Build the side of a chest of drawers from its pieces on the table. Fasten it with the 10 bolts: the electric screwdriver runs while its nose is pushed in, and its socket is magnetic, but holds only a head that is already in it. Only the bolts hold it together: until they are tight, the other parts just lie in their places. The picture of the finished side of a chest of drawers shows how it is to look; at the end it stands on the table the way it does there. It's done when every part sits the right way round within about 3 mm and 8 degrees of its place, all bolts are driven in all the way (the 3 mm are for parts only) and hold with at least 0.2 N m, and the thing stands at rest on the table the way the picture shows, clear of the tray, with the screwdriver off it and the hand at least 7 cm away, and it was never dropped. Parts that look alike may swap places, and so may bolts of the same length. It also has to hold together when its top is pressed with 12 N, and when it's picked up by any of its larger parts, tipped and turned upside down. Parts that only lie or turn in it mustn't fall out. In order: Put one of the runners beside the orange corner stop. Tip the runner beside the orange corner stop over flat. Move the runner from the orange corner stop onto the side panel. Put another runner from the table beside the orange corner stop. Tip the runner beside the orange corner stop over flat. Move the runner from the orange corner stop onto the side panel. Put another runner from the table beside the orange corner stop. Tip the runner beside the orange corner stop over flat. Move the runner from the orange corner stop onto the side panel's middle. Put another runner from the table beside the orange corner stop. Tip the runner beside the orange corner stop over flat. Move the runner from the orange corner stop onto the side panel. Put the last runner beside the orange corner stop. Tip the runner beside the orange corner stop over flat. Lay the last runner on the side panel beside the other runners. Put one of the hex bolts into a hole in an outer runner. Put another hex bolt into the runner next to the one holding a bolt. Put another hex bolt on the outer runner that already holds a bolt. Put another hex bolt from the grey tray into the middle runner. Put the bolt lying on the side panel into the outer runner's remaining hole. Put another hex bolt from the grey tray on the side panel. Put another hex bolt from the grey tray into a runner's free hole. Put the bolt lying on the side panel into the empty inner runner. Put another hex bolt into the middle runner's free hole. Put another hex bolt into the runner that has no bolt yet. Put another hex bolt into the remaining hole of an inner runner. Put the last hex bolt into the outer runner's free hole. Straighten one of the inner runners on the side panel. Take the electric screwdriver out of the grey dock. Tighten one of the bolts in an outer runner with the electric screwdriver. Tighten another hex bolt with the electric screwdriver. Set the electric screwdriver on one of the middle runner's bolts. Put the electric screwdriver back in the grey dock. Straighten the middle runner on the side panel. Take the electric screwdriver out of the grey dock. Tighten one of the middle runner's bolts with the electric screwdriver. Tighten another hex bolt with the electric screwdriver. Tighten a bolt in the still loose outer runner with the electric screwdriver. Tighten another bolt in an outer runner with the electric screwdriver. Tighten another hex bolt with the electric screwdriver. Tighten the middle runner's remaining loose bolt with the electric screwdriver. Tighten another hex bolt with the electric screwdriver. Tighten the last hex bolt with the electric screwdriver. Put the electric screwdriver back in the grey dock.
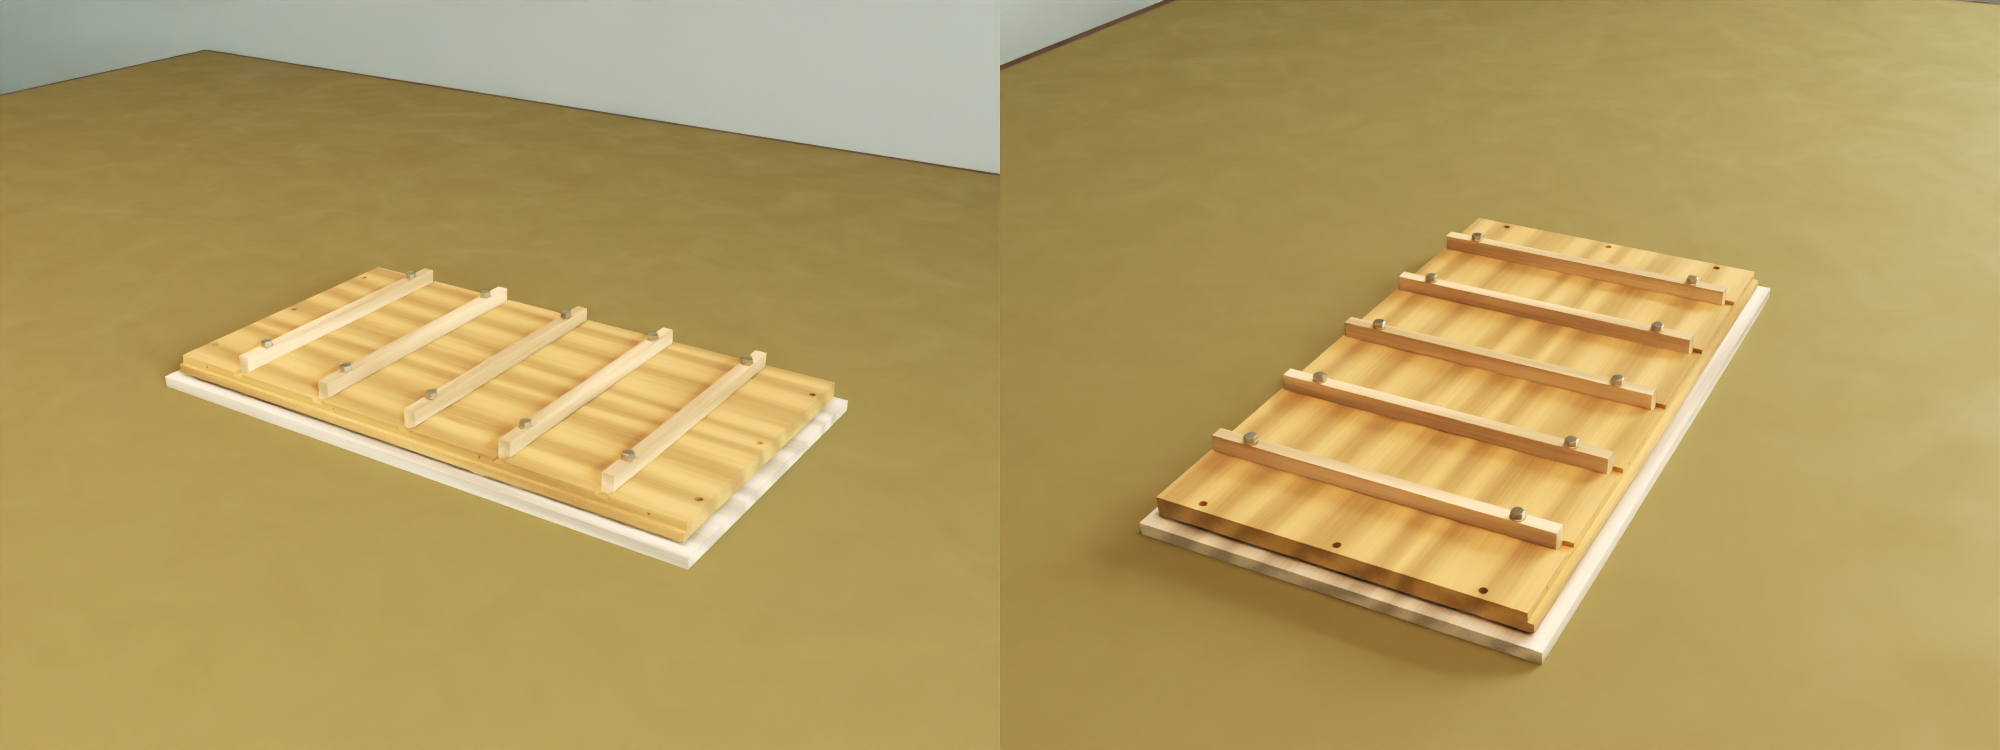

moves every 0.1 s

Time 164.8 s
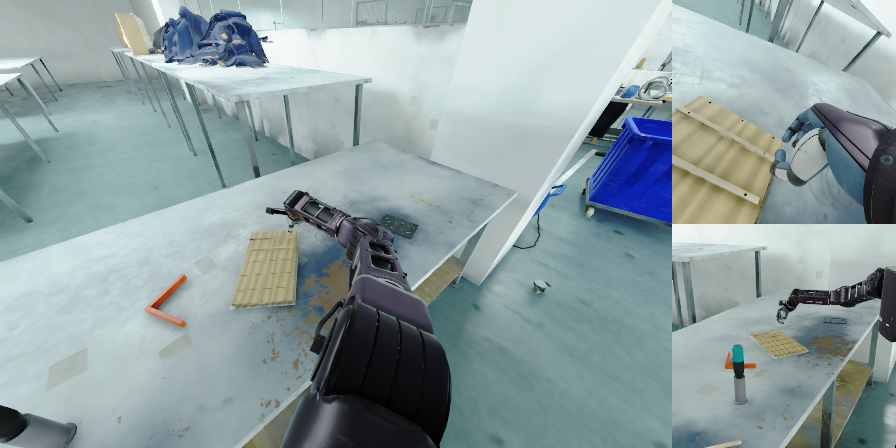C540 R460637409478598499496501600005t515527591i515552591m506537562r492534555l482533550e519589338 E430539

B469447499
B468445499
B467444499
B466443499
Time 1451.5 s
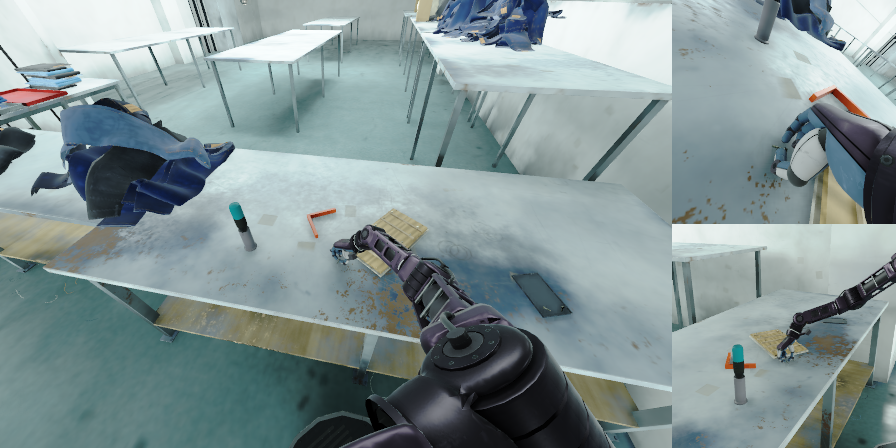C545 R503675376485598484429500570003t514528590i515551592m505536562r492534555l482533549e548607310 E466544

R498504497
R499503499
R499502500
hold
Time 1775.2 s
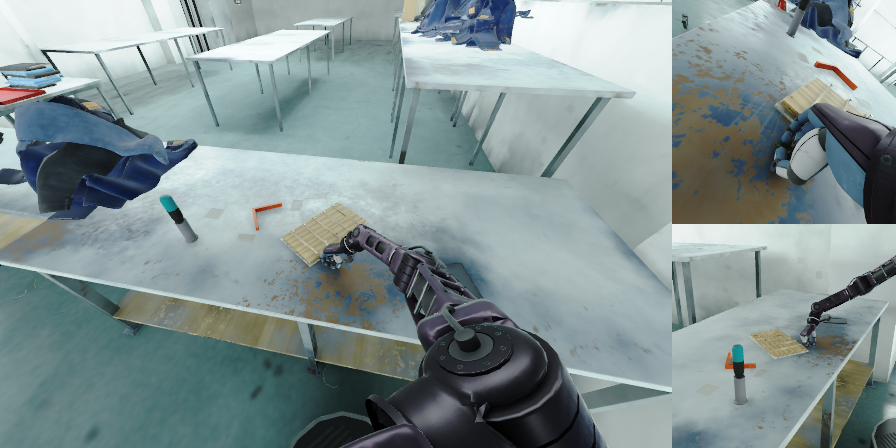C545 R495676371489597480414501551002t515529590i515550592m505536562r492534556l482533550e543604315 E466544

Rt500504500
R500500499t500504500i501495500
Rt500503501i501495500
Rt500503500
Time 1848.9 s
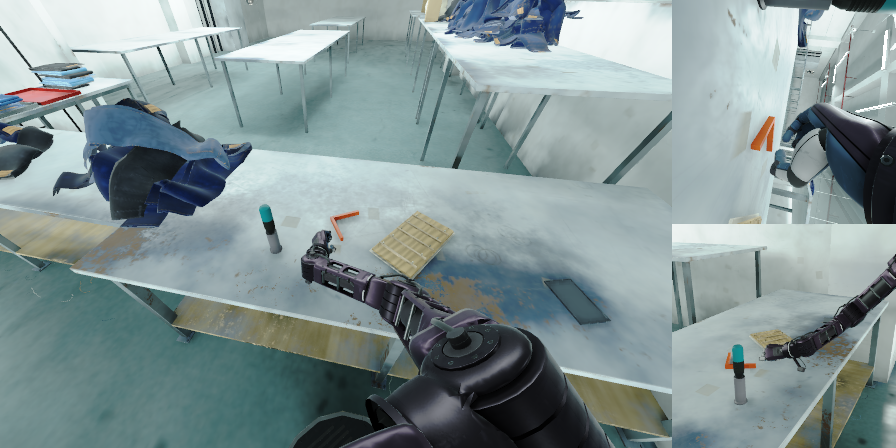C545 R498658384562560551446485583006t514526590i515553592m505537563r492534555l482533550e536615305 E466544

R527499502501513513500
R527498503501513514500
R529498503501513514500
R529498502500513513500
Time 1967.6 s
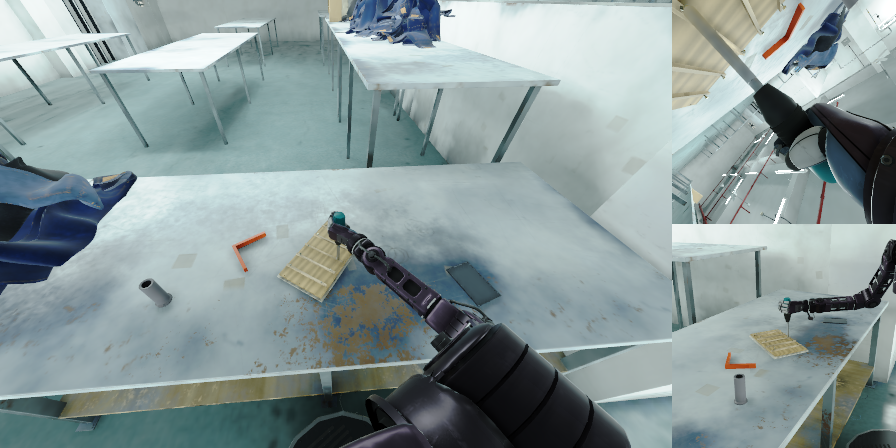C545 R502630385501498600400506502000t514538601i517544603m504539601r490543602l477550591e564618288 E466544

hold
hold
hold
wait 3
R499500499
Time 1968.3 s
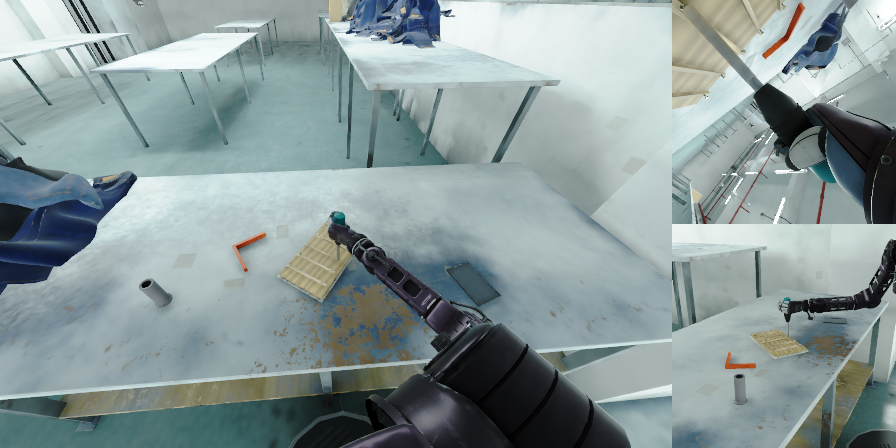C545 R502630385501498600400506502000t514538601i517544603m504539601r490543602l477550591e564618288 E466544

hold
hold
R498501499
hold
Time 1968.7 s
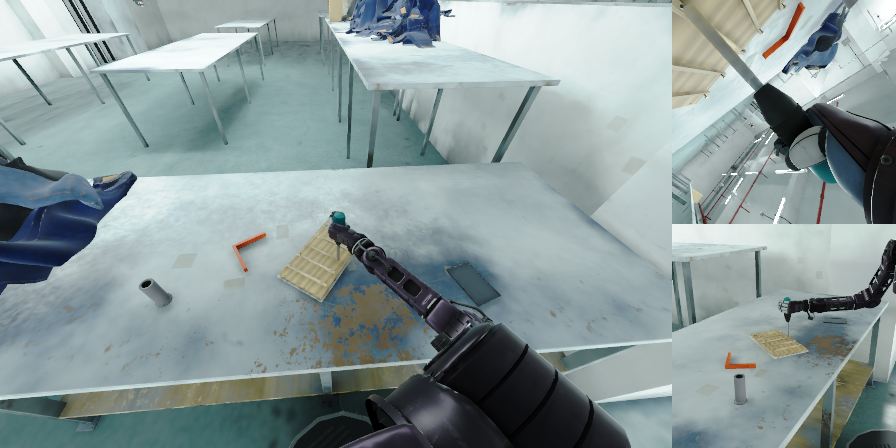C545 R503630385501498600400506502000t514538601i517544603m504539601r490543602l477550591e564618288 E466544

Rt504517492l501500500
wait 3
Rt504518491
R499500498t504519491i499481490m500498499r500498500
hold
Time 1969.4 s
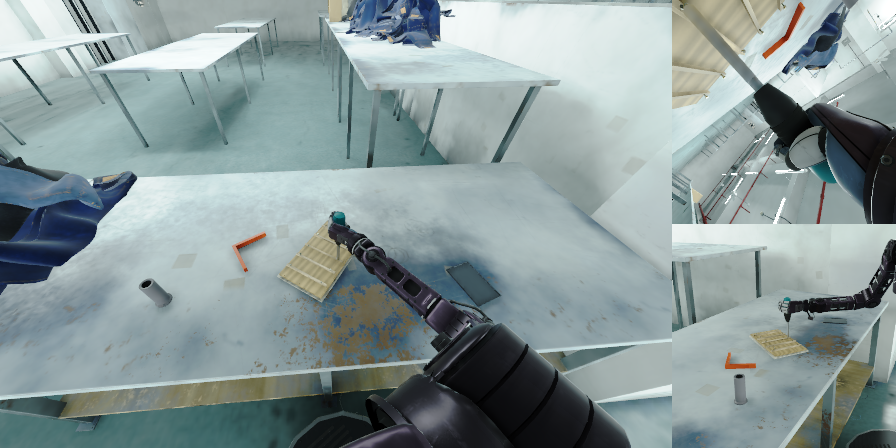C545 R503630385502498600400506502000t514538601i517544603m504538601r490542603l478551591e564618288 E466544

hold
hold
hold
R498501499
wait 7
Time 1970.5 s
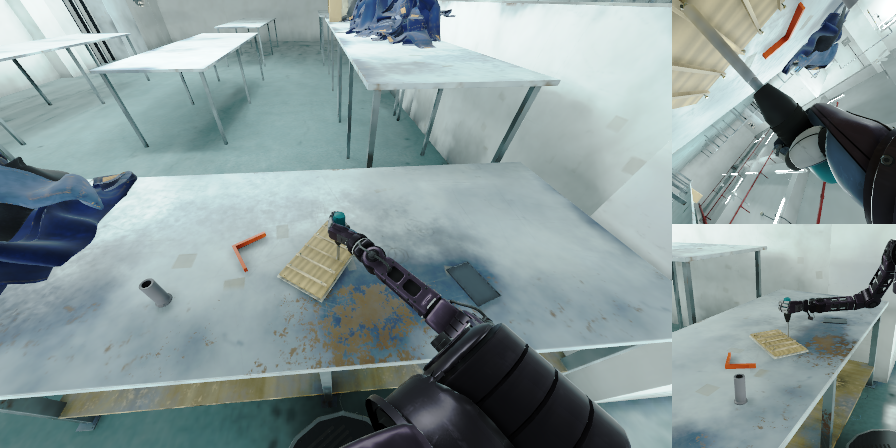C545 R502630385501498600400506502000t514538601i517544603m504538601r490541603l478551591e564618288 E466544

hold
Rl499500500
Re493507493
R498499498
R498498498l501499500
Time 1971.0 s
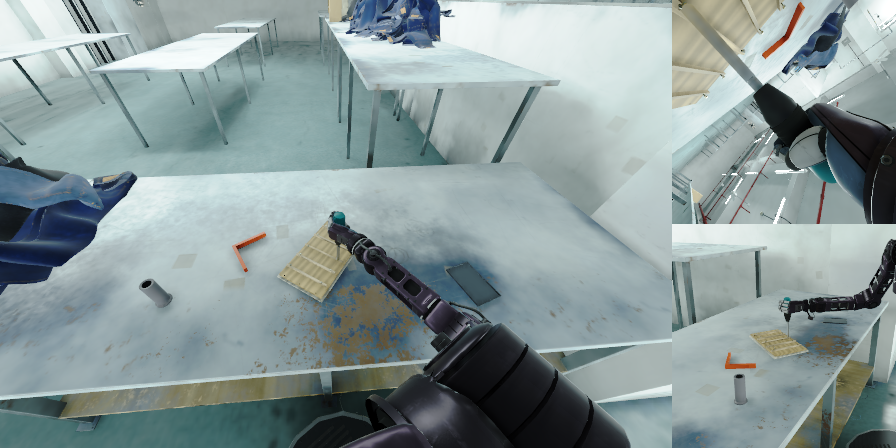C545 R502630385501498600400506502000t514538601i517544603m504538601r490541603l477551591e564618288 E466544

R499497499r500497498
R499497499
Rr500498499
hold
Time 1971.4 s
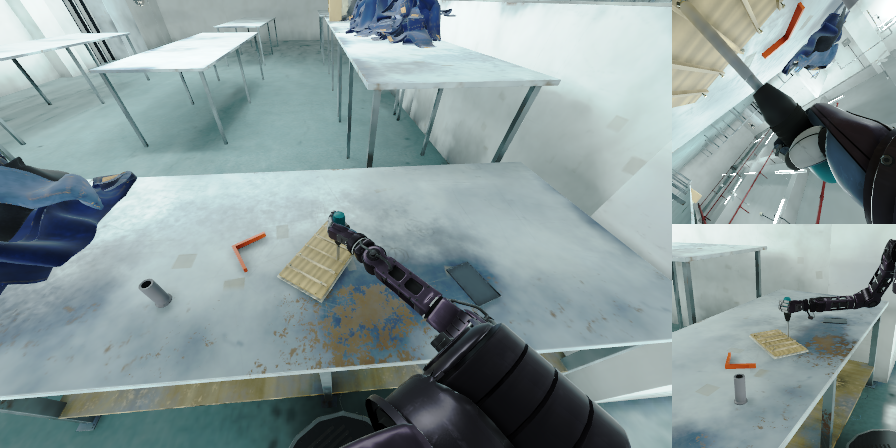C545 R502629385501497600400507501000t515538601i517544604m504538601r490539601l477550591e565617288 E466544

Rr500501500
Rr500501500
hold
Rt503519491r500499500
R500499499500500499500r501497499
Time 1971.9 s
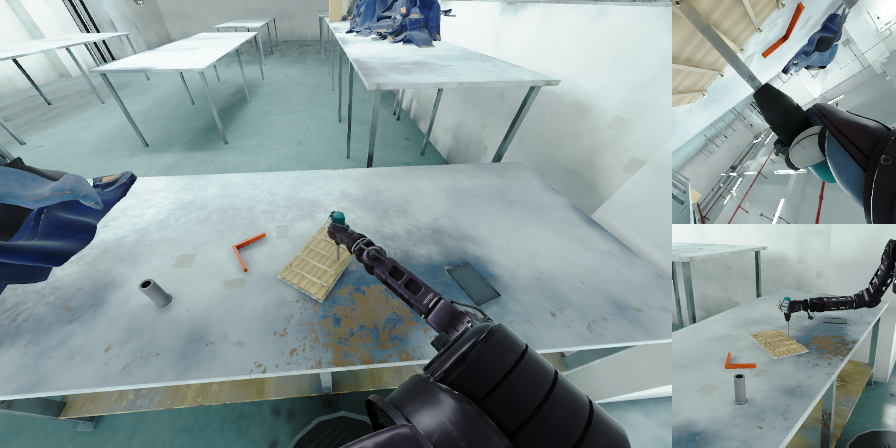C545 R502629385501497600400507501000t515538601i517544604m504538601r490540601l477550591e565618288 E466544

hold
Rr500499500
Rl501499500
Rr500501500
Rr500501500
hold
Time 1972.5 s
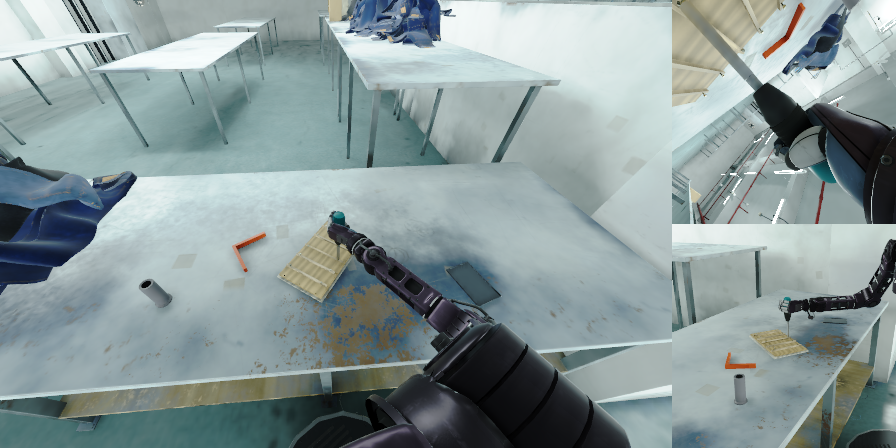C545 R502629385501497600400507502000t514538601i517544604m504538601r490539601l478550591e565617288 E466544

Rr500499499
hold
Rr500499500
Rr500501501
hold
Rr500499500
hold
hold
Rr500501500
hold
hold
Rr500499499
hold
Rr500499500
Rr500500501
hold
hold
Rr500501500
hold
Rr500500499
Rr500498499
hold
hold
hold
hold
hold
hold
hold
hold
hold
hold
hold
hold
Rt502519491l500499499
hold
hold
Rl501500500
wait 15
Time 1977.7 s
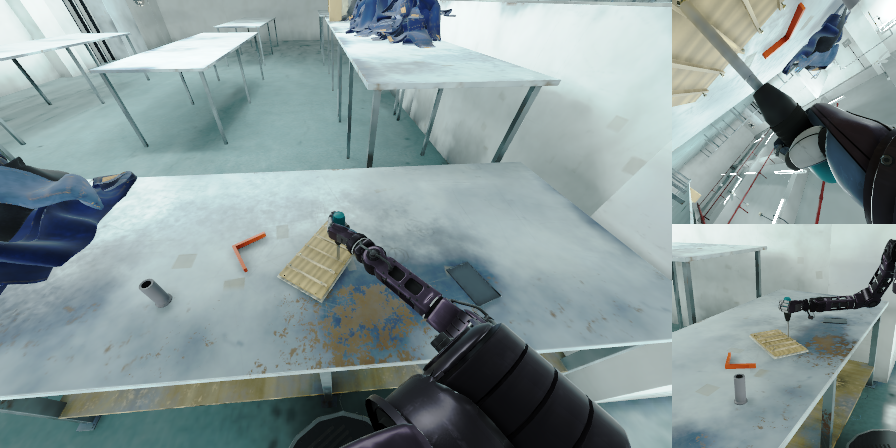C545 R502629385501497600400507502000t514538601i517544604m504538601r490538601l478549591e565617288 E466544

hold
hold
hold
hold
hold
Rt503519491
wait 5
Rl499500500
hold
hold
Rl501499500
hold
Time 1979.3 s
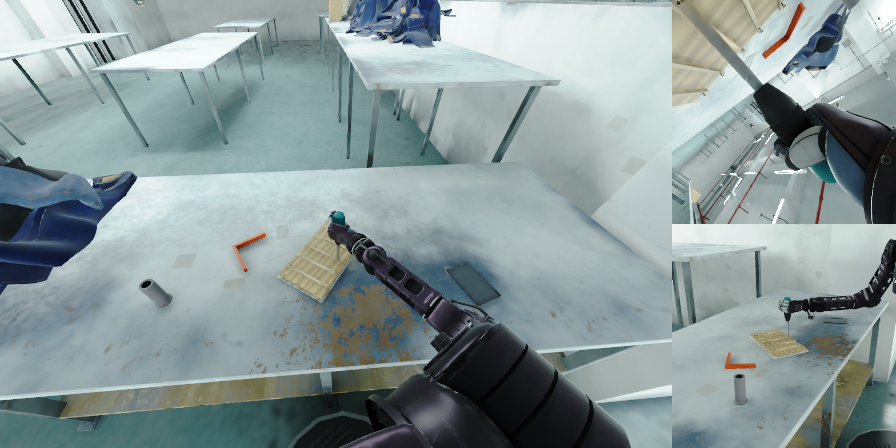C545 R502629385501497600400507502000t514538601i517544604m504538601r490538601l477549591e565617288 E466544

hold
hold
hold
hold
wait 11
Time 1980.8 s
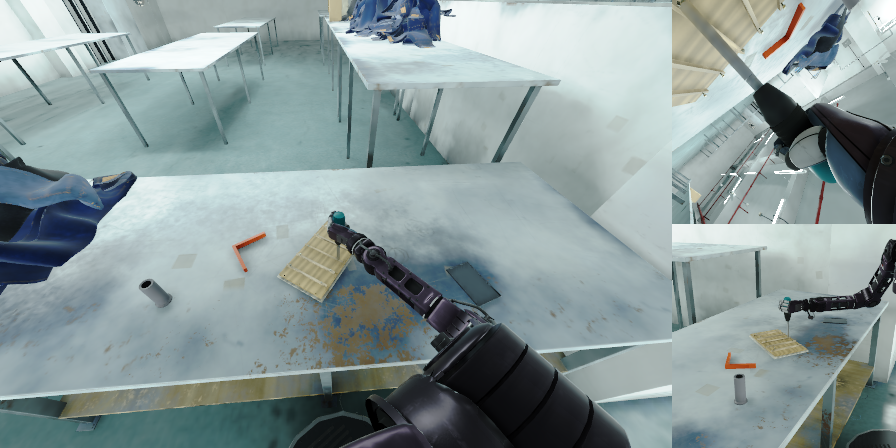C545 R502629385501497600400507502000t514538601i517544604m504538601r490538601l477549591e565617288 E466544

hold
hold
Rl501499500
hold
Rt502519491
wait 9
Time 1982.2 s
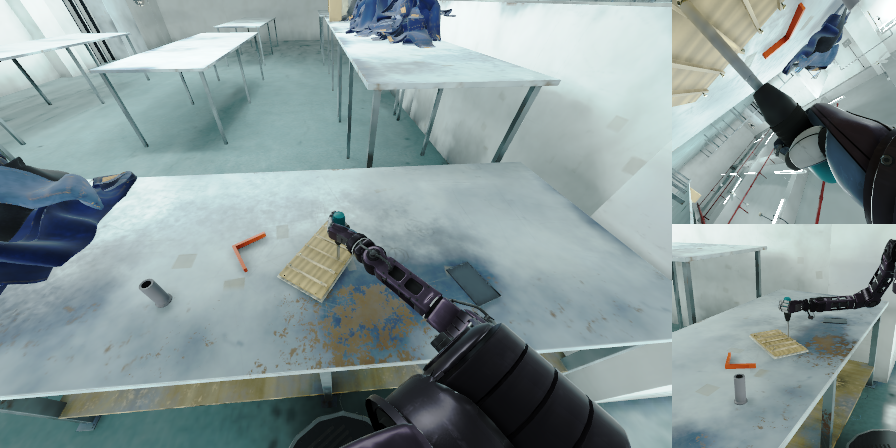C545 R502629385501497600400507502000t514538601i517544604m504538601r490538601l478549591e565617288 E466544

hold
hold
hold
hold
hold
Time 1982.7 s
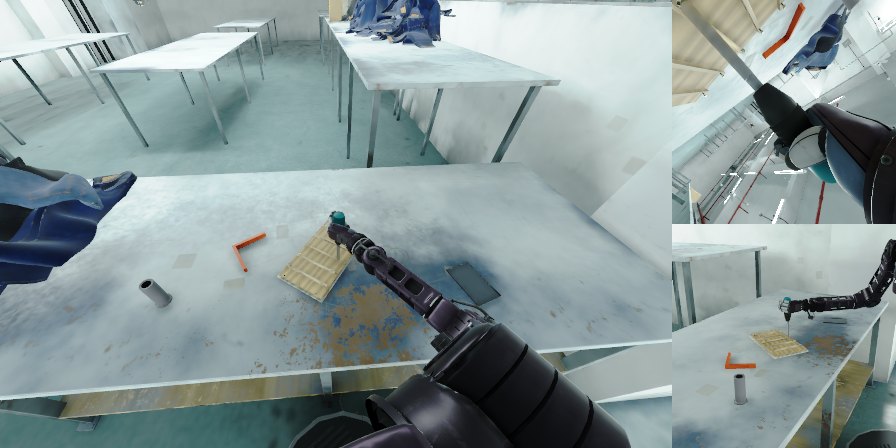C545 R502629385501497600400507502000t514538601i517544604m504538601r490538601l478549591e565617288 E466544

hold
hold
hold
Rt503519491
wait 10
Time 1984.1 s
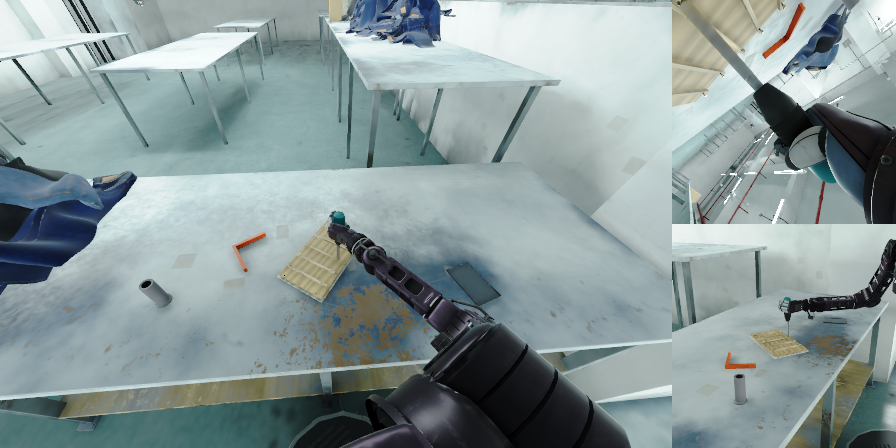C545 R502629385501497600400507502000t514538601i517544604m504538601r490538601l478549591e565617288 E466544

hold
hold
hold
hold
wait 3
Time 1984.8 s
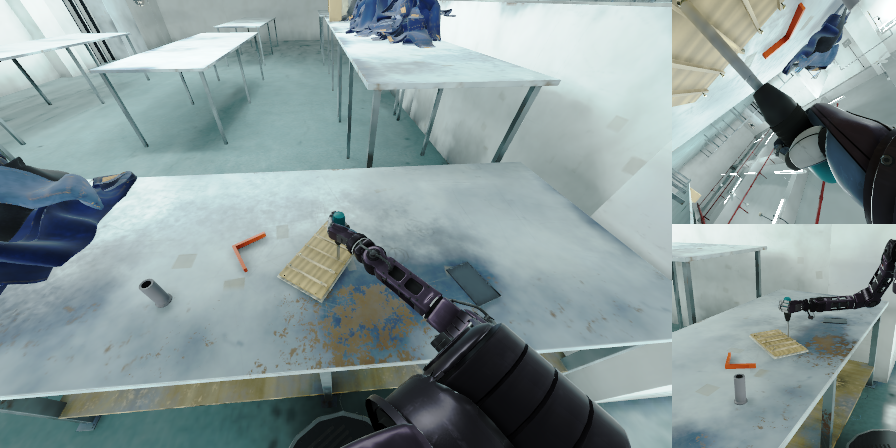C545 R502629385501497600400507502000t514538601i517544604m504538601r490538601l478549591e565617288 E466544

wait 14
Rt502519491
hold
hold
hold
hold
hold
hold
hold
hold
hold
hold
hold
hold
Rl500499500
hold
hold
Rl501498499
hold
hold
hold
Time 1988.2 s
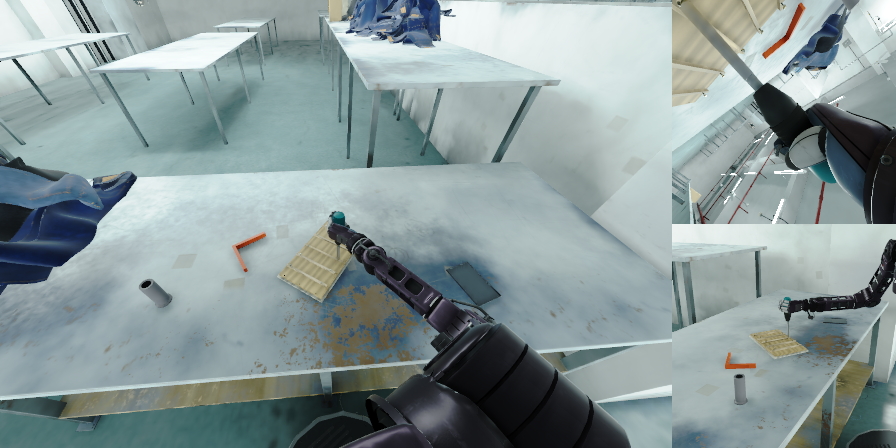C545 R502629385501497600400507502000t514538601i517544603m504538601r490538601l477548590e565617288 E466544

Rl500500501
hold
hold
Rl501498499
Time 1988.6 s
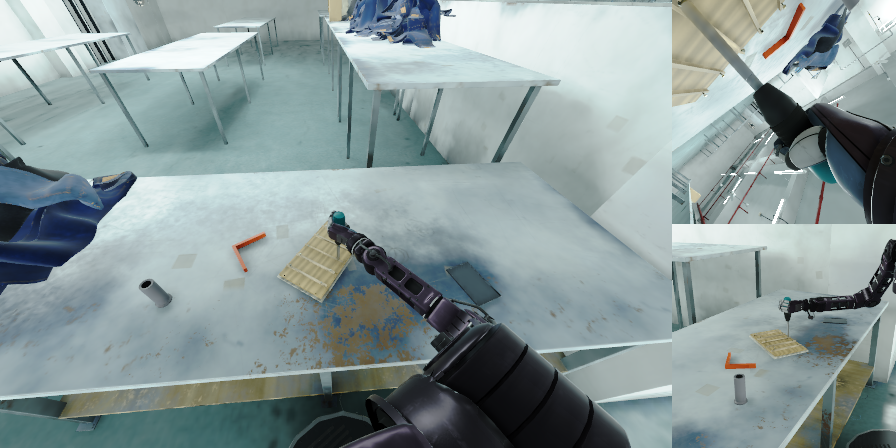C545 R502629385501497600400507502000t514538601i517544603m504538601r490538601l477549591e565617288 E466544

hold
hold
hold
Rl501500500
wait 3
Rt503519491
hold
R500499500
R500499501
hold
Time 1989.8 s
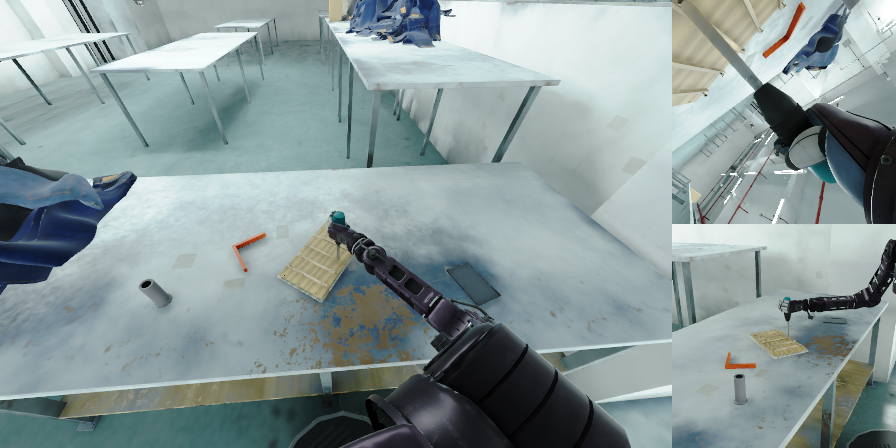C545 R502629385501497600400507502000t514538601i517544603m504538601r490538601l478548591e565617288 E466544

R500499500
R500498500
hold
hold
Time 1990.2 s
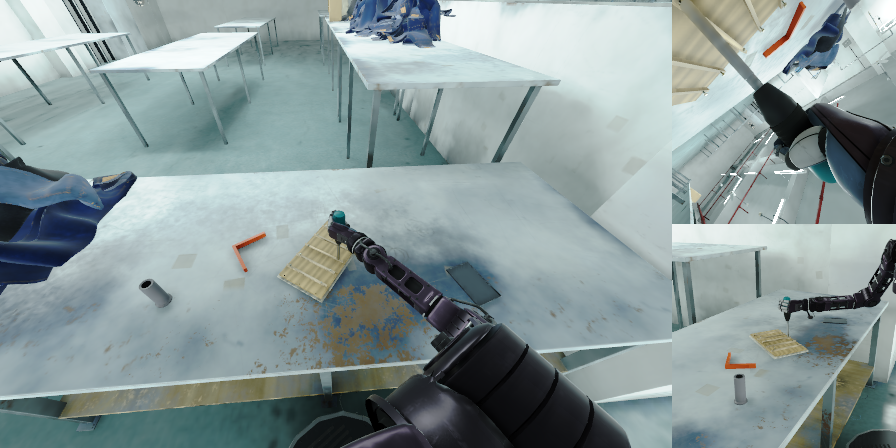C545 R502629385501497600400507502000t514538601i517544603m504538601r490538601l478548591e565617289 E466544

hold
Rl499500500
hold
hold
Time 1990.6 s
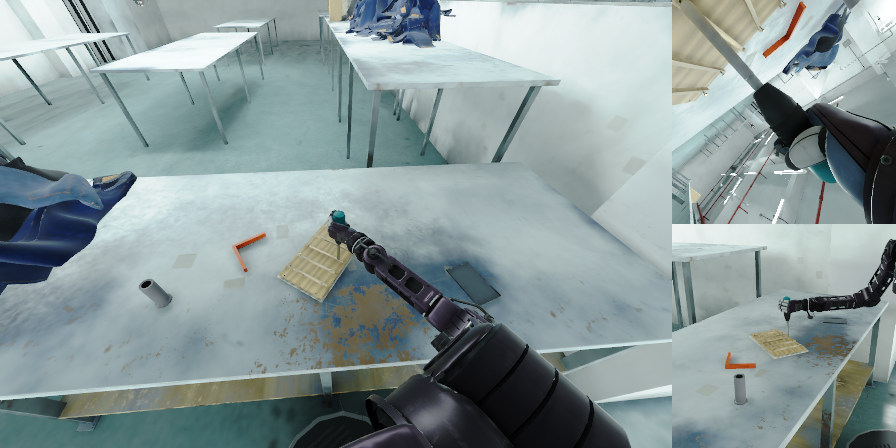C545 R502629385501497600400507502000t514538601i517544603m504538601r490538601l477549591e565617289 E466544

Rl501499500
hold
hold
hold
